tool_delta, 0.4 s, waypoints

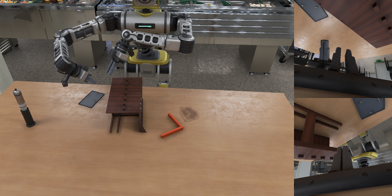R -301 697 1060, 51 76 41, -70 8 71, 2. L -204 632 1050, -49 80 -35, 51 -6 -85, 12. Base. Camera 888, -1 61 79, 100 1 0

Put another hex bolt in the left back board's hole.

R481485486501492516499 L478450520496485485500
